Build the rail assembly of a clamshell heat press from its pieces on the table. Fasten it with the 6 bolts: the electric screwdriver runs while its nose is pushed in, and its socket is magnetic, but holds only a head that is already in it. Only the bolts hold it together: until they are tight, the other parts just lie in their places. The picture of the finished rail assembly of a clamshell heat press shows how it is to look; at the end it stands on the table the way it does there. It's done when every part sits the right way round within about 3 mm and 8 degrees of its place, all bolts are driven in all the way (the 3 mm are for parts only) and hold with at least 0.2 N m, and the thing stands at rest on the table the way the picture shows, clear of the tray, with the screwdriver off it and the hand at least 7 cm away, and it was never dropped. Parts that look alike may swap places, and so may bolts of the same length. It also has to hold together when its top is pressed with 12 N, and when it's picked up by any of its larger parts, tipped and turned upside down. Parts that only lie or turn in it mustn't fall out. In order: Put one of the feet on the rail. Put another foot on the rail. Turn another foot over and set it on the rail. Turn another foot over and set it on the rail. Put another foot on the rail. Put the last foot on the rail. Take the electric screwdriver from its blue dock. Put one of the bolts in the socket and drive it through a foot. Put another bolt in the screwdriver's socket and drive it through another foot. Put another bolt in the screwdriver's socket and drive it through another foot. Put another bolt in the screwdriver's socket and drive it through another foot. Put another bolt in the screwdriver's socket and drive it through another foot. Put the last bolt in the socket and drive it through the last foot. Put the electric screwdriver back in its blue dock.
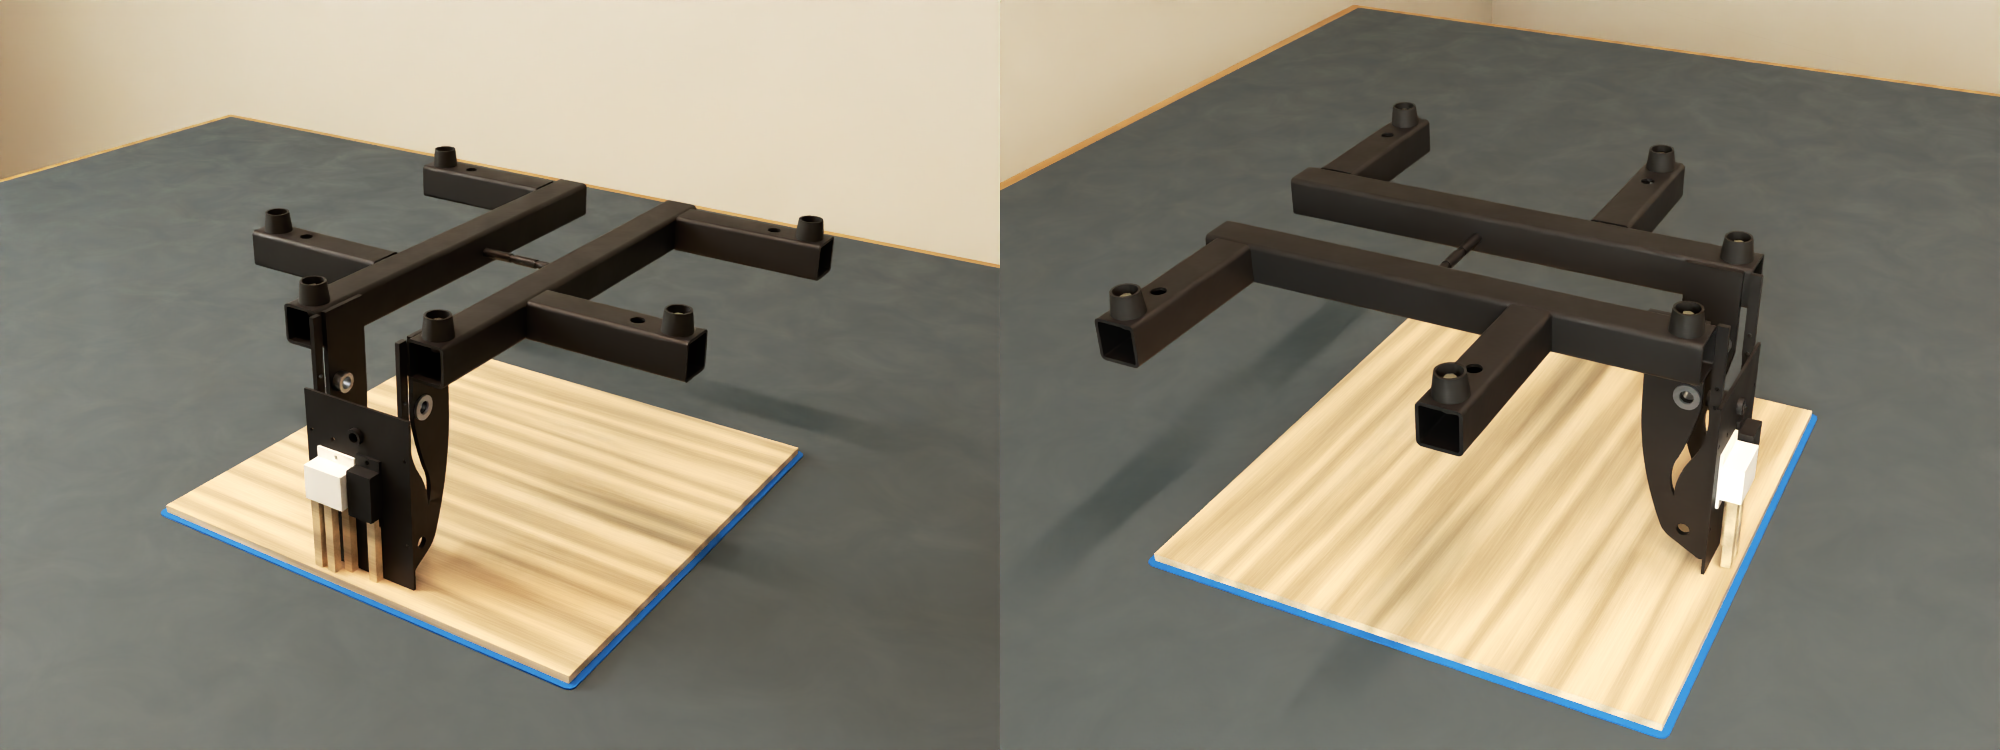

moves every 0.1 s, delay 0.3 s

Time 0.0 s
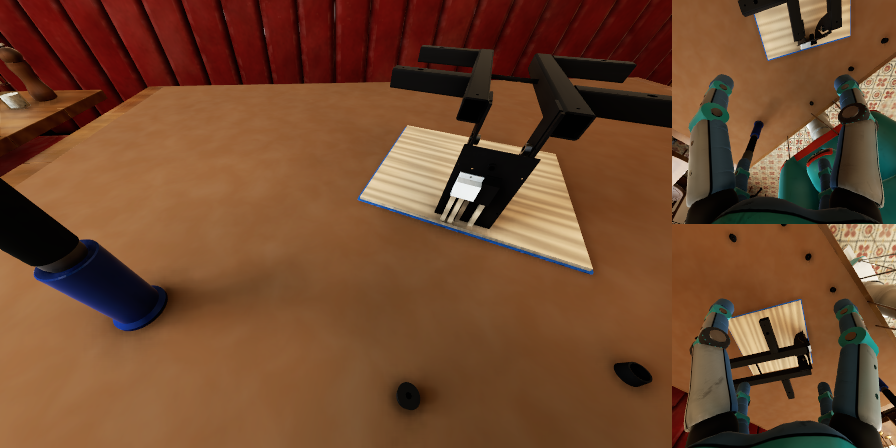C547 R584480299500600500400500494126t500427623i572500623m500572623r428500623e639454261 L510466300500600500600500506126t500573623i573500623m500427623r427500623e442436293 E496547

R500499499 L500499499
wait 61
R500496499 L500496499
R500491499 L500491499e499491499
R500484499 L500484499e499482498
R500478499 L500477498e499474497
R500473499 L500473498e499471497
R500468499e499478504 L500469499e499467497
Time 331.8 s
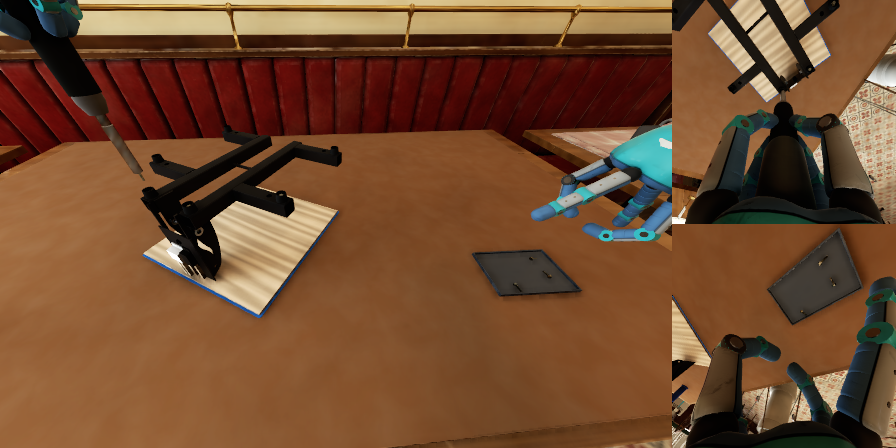C542 R584552307473596505504507400015t500486612i596500608m500514611r408500612e628457255 L430501321504600501596497471022t500517622i517500623m500482622r482500623e370443278 E512542

R513517507491543494500 Lt499470478i460498466m498540465r542498463
R513517507492544494500 L500497499t499470478i460498466m498540465r542498463
R514519507493544493500 Lt499470478i459498466m498540465r542498463
R514521508495544493500 Lt499470478i460498466m498540465r542498463
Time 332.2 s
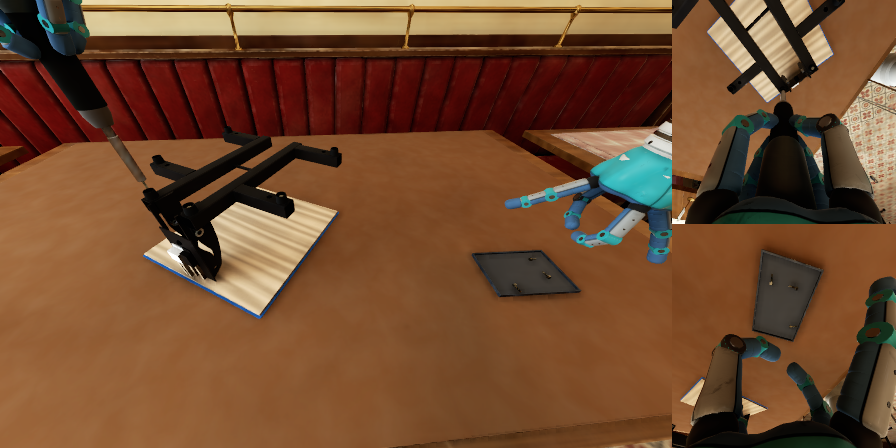C542 R590560311484599503443493418015t500486612i596500608m500514611r408500612e622457262 L430503321504600501596497471022t500517622i517500623m500482622r482500623e370443278 E512542

R512523507496541494500e488518511 Lt499470478i460498466m498540465r542498463
R510524506497535494500 Lt499470478i460498466m498540465r542498463
R508520503499524495500 Lt499470478i460498466m498540465r542498463
R504511502500512498500 Lt499470478i460498466m498540464r542498463
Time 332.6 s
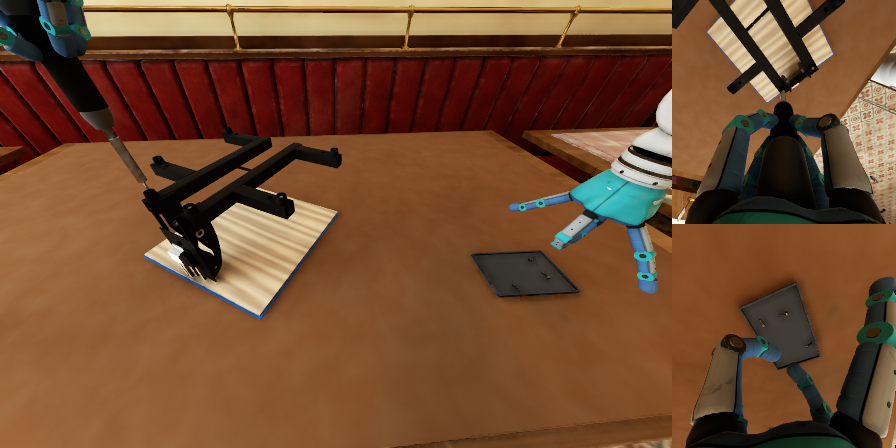C542 R596571314495600501405496470015t500486612i596500608m500514611r408500612e615463268 L430504321504600501596497471022t500517622i517500623m500482622r482500623e370444278 E512542

R502506499 Lt499470478i460498466m498540465r542498463
Lt499470478i460498466m498540465r542498463
Lt499471478i460498466m498540465r542498463
Lt499471478i460498466m498540464r542498463
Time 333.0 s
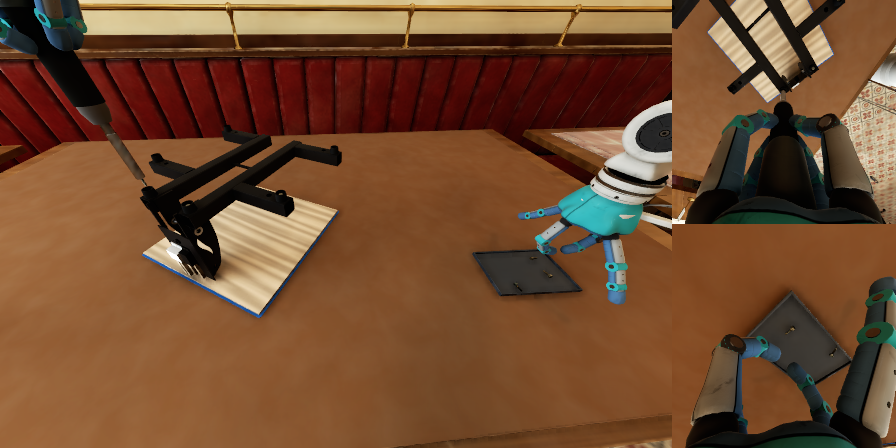C542 R600577311499600499400499494015t500486612i596500608m500514611r408500612e613468266 L431503319504600501595497470022t500517622i517500623m500482622r482500623e371444276 E512542

Lt499470478i460498466m498540464r542498463
Lt499470478i460498466m498540464r542498463
Lt499470478i460498466m498540465r542498463
Lt499470478i460498466m498540465r542498463
Lt499470478i460498466m498540464r542498463
Lt499470478i460498466m498540464r542498463
Lt499470478i460498466m498540464r542498463
Lt499470478i460498466m498540464r542498463
Lt499470478i460498466m498540464r542498463
Lt499471478i460498466m498540464r542498463
Lt499471478i460498466m498540464r542498463
Lt499470478i460498466m498540464r542498463
Lt499470478i460498466m498540464r542498463
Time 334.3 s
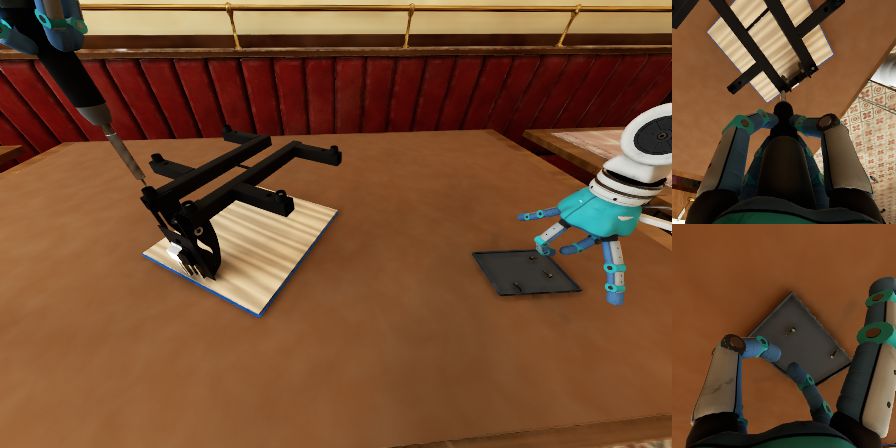C542 R599577315499600500400499493015t500486612i596500608m500514611r408500612e612468270 L430502321504600501596497471022t500517622i517500623m500482622r482500623e370443278 E512542

Lt499470478i460498466m498540464r542498463
Lt499471478i460498466m498540464r542498463
Lt499471478i460498466m498540464r542498463
L500498499t499471478i460498466m498540464r542498463
L500500499t499470478i460498466m498540464r542498463
L499501498t499471478i460498466m498540464r542498463
L499501498t499471478i460498466m498540464r542498463
L500500498t499471478i460498466m498540464r542498463
L500499499t499471478i460498466m498540464r542498463
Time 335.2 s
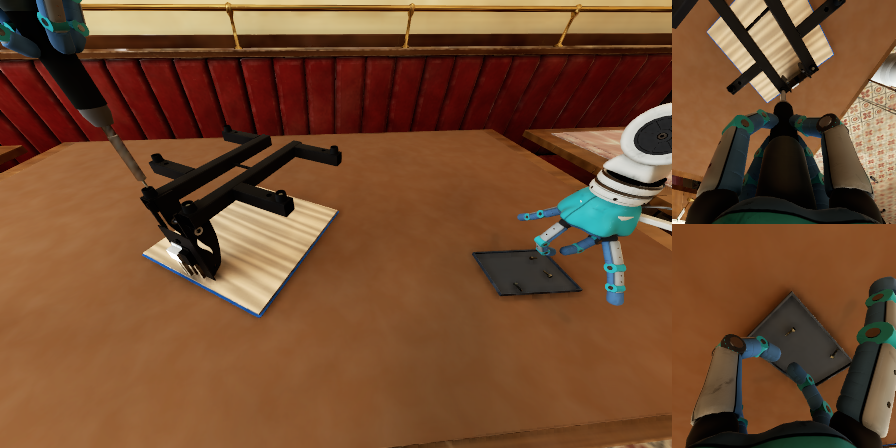C542 R599577315499600500400499493015t500486612i596500608m500514611r408500612e612468270 L430503321504600501596497471022t500517622i517500623m500482622r482500623e370444278 E512542

L500499499t499471478i460498466m498540464r542498463
Lt499471478i460498466m498540464r542498463
L500498499t499471478i460498466m498540464r542498463
Lt499471478i460498466m498540464r542498463
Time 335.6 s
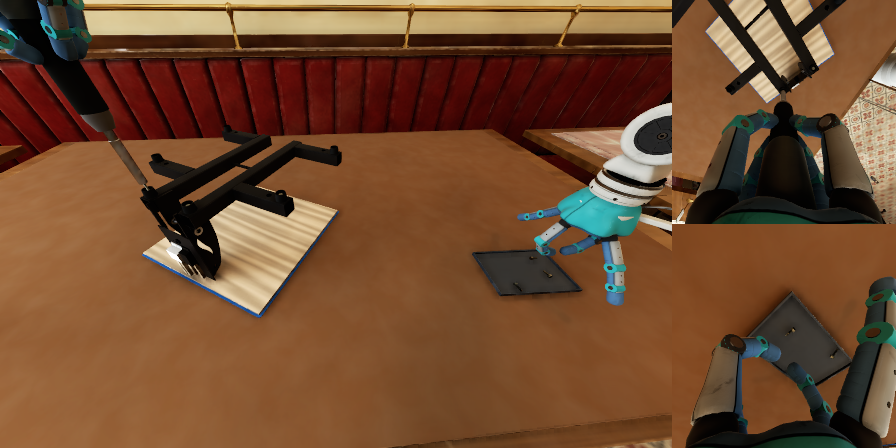C542 R599577315499600500400499493015t500486612i596500608m500514611r408500612e612468270 L430504321504600501596497471022t500517622i517500623m500482622r482500623e370444278 E512542

Lt499471478i460498466m498540464r542498463
Lt499471478i460498466m498540464r542498463
Li460498466m498540464r542498463
L499498499i460498466m498540464r542498463
L499500499i460498466m498540464r542498463
L500500499i460498466m498540464r542498463
L501500499i460498466m498540464r542498463
L501500499i460498466m498540464r542498463
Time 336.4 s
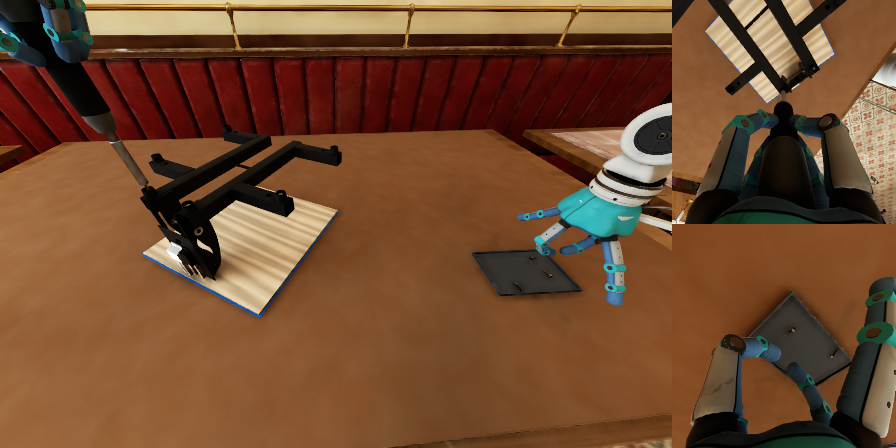C542 R599577315499600500400499493015t500486612i596500608m500514611r408500612e612468270 L430505321504600501596497471022t500517622i517500623m500482622r482500623e369444278 E512542

Li460498466m498540464r542498463
L500498499i460498466m498540464r542498463
L500498499i460498466m498540464r542498463
L501499499i460498466m498540464r542498463
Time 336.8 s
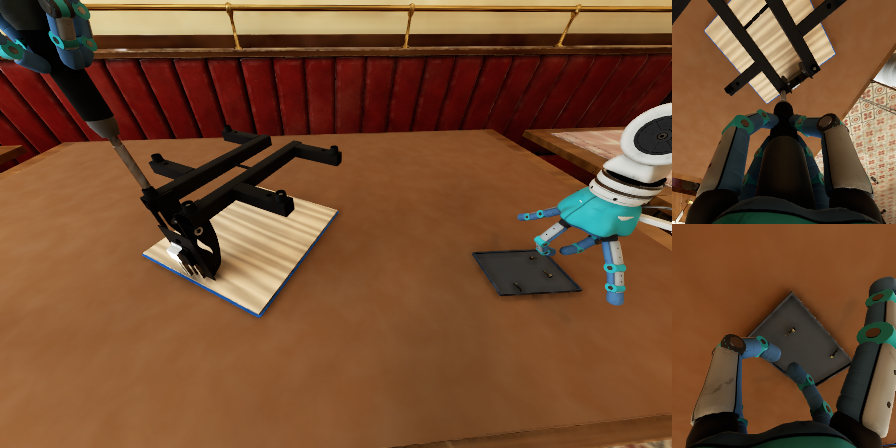C542 R599577315499600500400499493015t500486612i596500608m500514611r408500612e612468270 L430506321504600501596497471022t500517622i517500623m500482622r482500623e370444278 E512542

Li460498466m498540464r542498463
Lt499471479i460498467m498540465r542498464
Lt499471479i460498467m498540465r542498464
Li460498466m498540464r542498463
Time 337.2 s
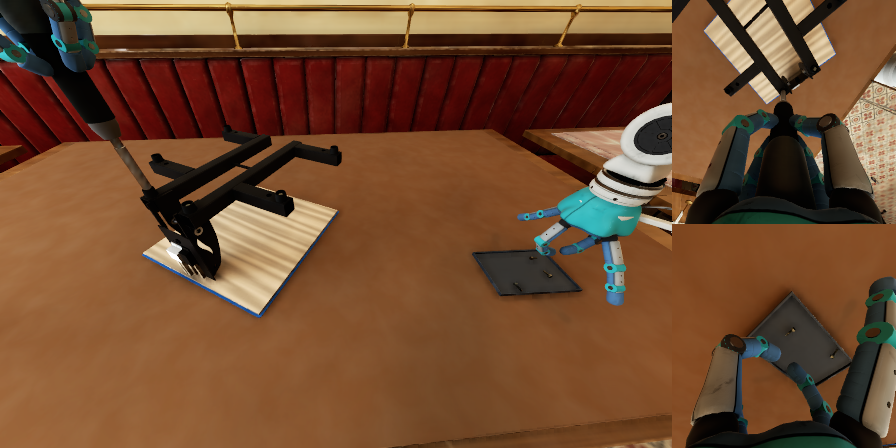C542 R599576315499600500400499493015t500486612i596500608m500514611r408500612e612468270 L430507321504600501596497471022t500517622i517500623m500482622r482500623e370445279 E512542

Lt499471479i460498467m498540465r542498463
Li460498466m498540464r542498463
Li460498466m498540464r542498463
Li460498466m498540464r542498463
Lt499471479i460498467m498540465r542498464
Lt499471479i460498467m498540465r542498464
Lt499471479i460498467m498540465r542498463
L499498499t499471479i460498467m498540465r542498463
L497498499t499471479i460498467m498540465r542498463
L495498499i460498466m498540464r542498463
L495498500t499471479i460498467m498540465r542498463
L496498500t499471479i460497467m498540464r542498463
L499498499t499471479i460497467m498541464r542498463
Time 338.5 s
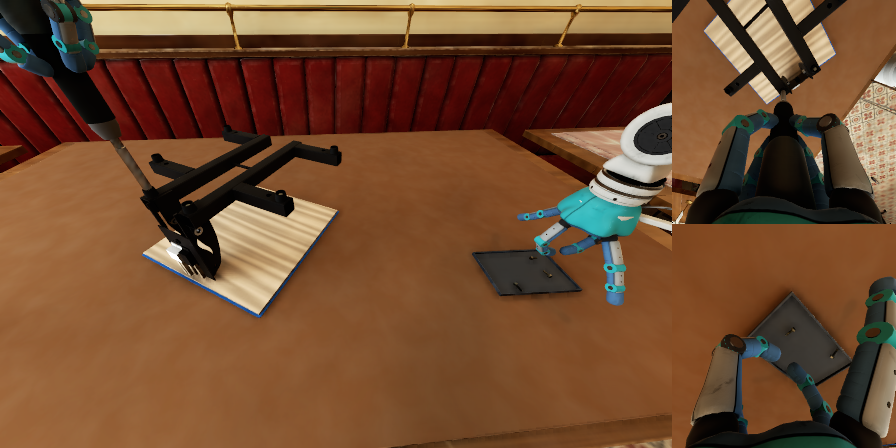C542 R599577315499600500400499493015t500486612i596500608m500514611r408500612e612468270 L429507321504600501596497471022t500517622i517500623m500482622r482500623e369445278 E512542

L502498498t499471479i460497467m498541464r542498463
L504498498t499471479i460497467m498541464r542498463
L504498499t499471479i460497467m498541464r542498463
Lt499471479i460497467m498540464r542498463
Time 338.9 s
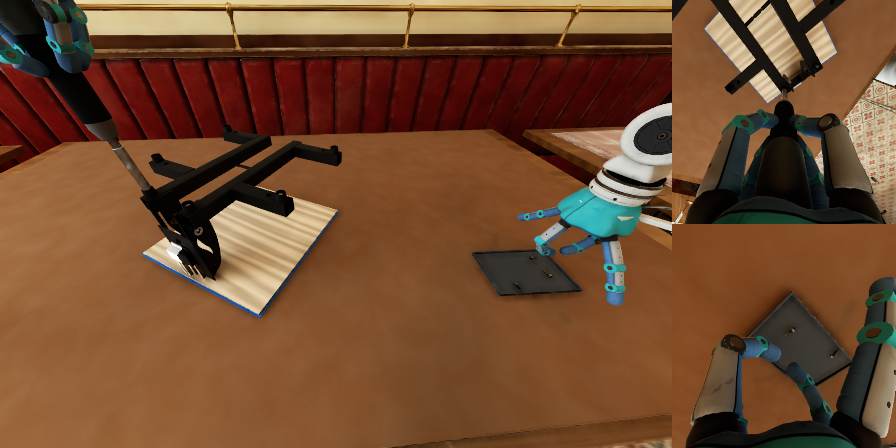C542 R599576315499600500400499493015t500486612i596500608m500514611r408500612e612468270 L429507321504600501596496471022t500517622i517500623m500482622r482500623e369445278 E512542

L501498499i460497466m498540464r542498463
Li460497466m498540464r542498463
Lt499471479i460497467m498540465r542498464
Lt499471479i460497467m498540464r542498463
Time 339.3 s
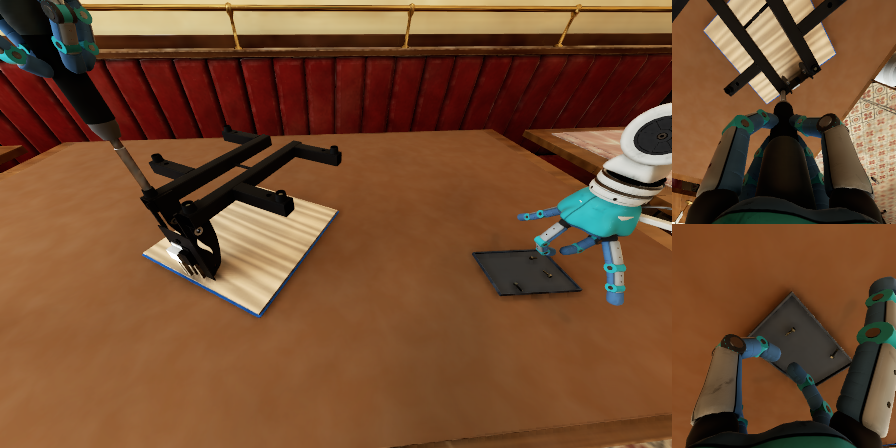C542 R599577315499600500400499493015t500486612i596500608m500514611r408500612e612468270 L430507321504600501596497471022t500517622i517500623m500482622r482500623e370445278 E512542

Lt499471479i460497467m498540464r542498463
Lt499471479i460497466m498540464r542498463
Lt499471479i460497466m498540464r542498463
L500500499t499471479i460497467m498540464r542498463
L500501499t499471479i460497467m498540464r542497463
L500502499t499471479i460497467m498540465r542497464
Lt499471479i460497467m498540465r542497464
Lt499471479i460497467m498540465r542497464
L499502499t499471479i460497467m498540465r542497464
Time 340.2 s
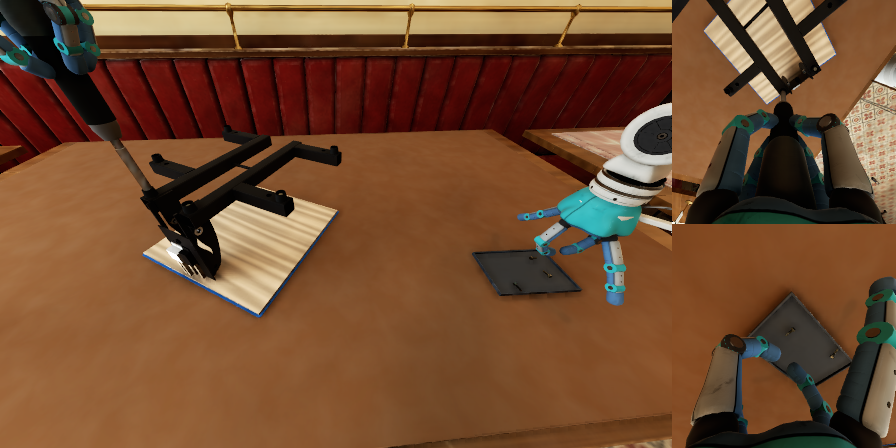C542 R599576315499600500400499493015t500486612i596500608m500514611r408500612e612468270 L430507321504600501596497471022t500517622i517500623m500482622r482500623e370445279 E512542

Lt499471479i460497467m498540465r542497464
L499502499t499471479i460497467m498540465r542497464
L500502499t499471479i460497467m498540465r542497464
Lt499471479i460497467m498540465r542497464
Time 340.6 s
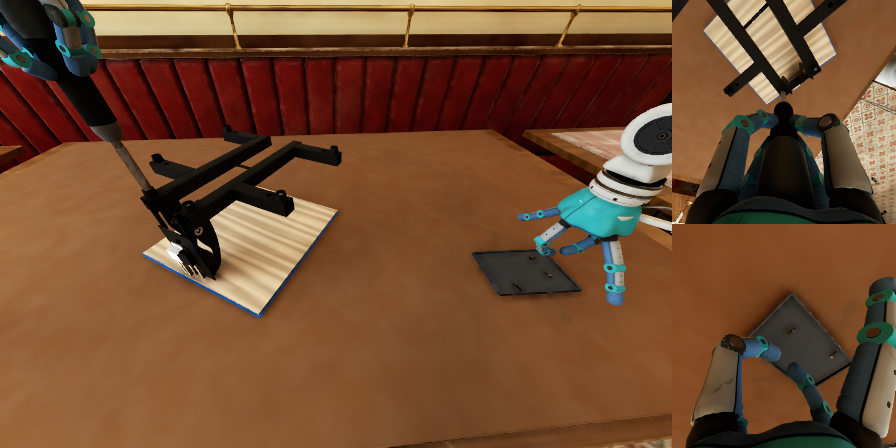C542 R599577315499600500400499493015t500486612i596500608m500514611r408500612e612468270 L430508321504600501596497471022t500517622i517500623m500482622r482500623e370445279 E512542

L500502499t499471479i460497467m498540465r542497464
L499503499t499471479i460497467m498540466r542497464
Lt499471479i460497467m498540466r542497464
Lt499471479i460497467m498540465r542497464
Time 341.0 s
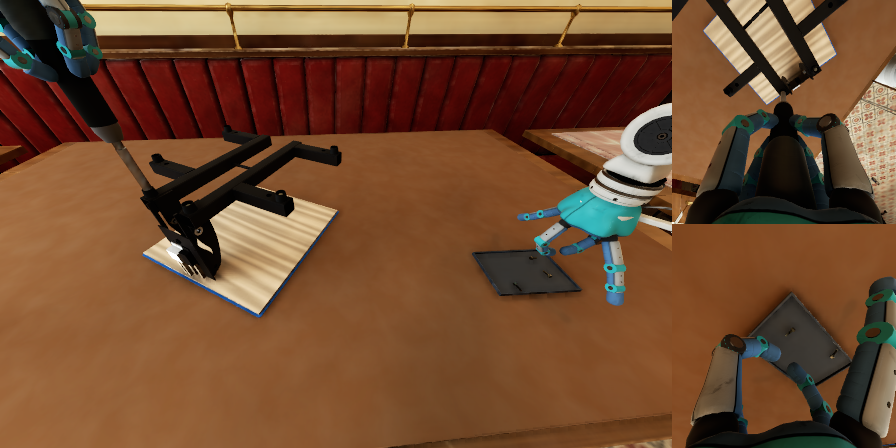C542 R599577315499600500400499493015t500486612i596500608m500514611r408500612e612468270 L430508321503600501596497471022t500517622i517500623m500482622r482500623e370445279 E512542

Lt499471479i460497467m498540465r542497464
Lt499471479i460497467m498540465r542497464
Lt499471479i460497467m498540465r542497464
Lt499471479i460497467m498540465r542497464
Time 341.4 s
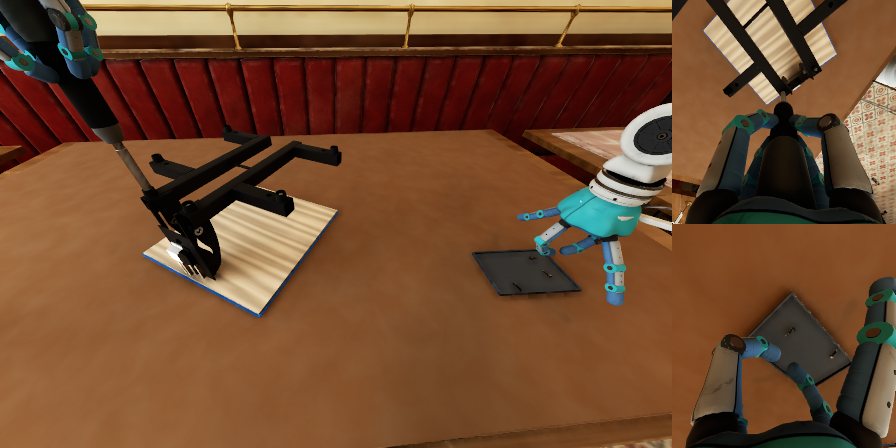C542 R599577315499600500400499493015t500486612i596500608m500514611r408500612e612468270 L430508321504600501596497471022t500517622i517500623m500482622r482500623e370445279 E512542

Lt499471479i460497467m498540465r542497464e495523503
Lt499475484i465497475m498535474r536497473
L498503499500500500500t499481489i472496483m497528482r530496481
L500503499t499485492i478496488m497523487r524496486
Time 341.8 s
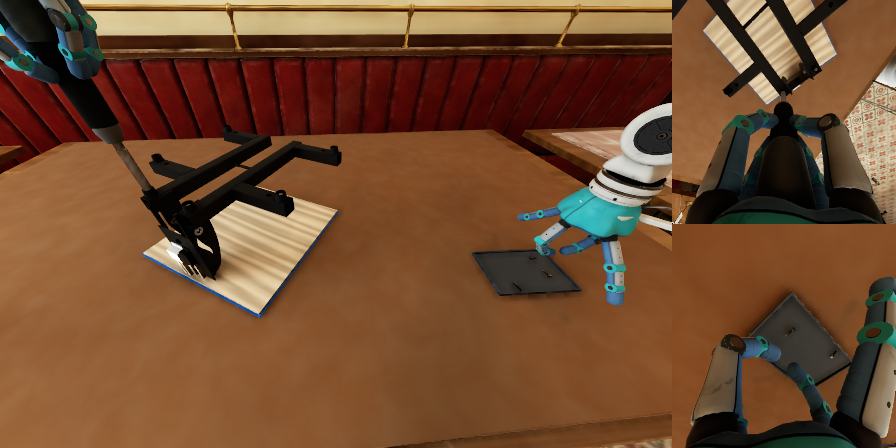C542 R599576315499600500400499493015t500486612i596500608m500514611r408500612e612468270 L430508321503600501596497471022t500517622i517500623m500482622r482500623e369448279 E512542

Lt499488494i482496491m497519490r521496489
L499502499t499490496i485496494m497516492r518496492
Lt499491497i487496495m497515494r516496493
L499502499t499492497i488496495m497513494r514496494
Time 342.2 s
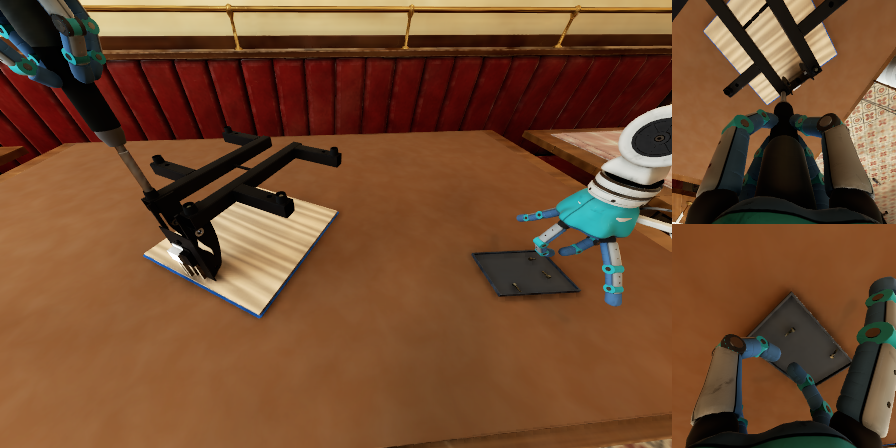C542 R599577315499600500400499493015t500486612i596500608m500514611r408500612e612468270 L430509321503600501596497471023t500518623i518500623m500481622r482500623e368452280 E512542

Lt499493497i489497496m497512495r513496494
Li490497496m497511495r512496495
Lt499494497i491497496m497511495r512497495
Li491497497m497510496r511497496
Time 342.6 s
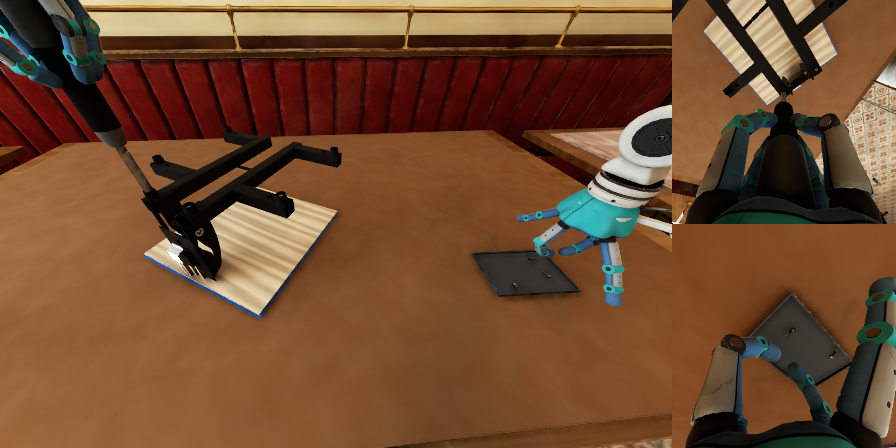C542 R599577315499600500400499493015t500486612i596500608m500514611r408500612e612468270 L430509321503600501596497471024t500518623i519500624m500481622r482500623e368451280 E512542

Lt499490495i485497493m497517492r518497491
L499503499t499479489i471497483m497529482r531497481
Lt499470479i459498467m498539467r541498465
Lt499469478i458498465m498540465r542498463
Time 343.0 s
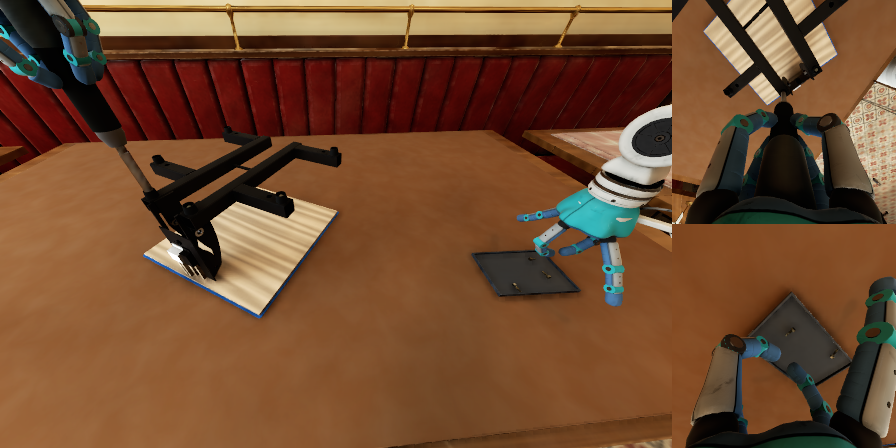C542 R599577315499600500400499493015t500486612i596500608m500514611r408500612e612468270 L430509321504600501596497471024t500518623i519500624m500481622r482500623e368452280 E512542

Lt499470478i459498465m498540465r542498463
Lt499470478i459498465m498540466r542498464
L499503499t499470478i459498465m498540466r542498464
Lt499470478i459498465m498540465r542498463
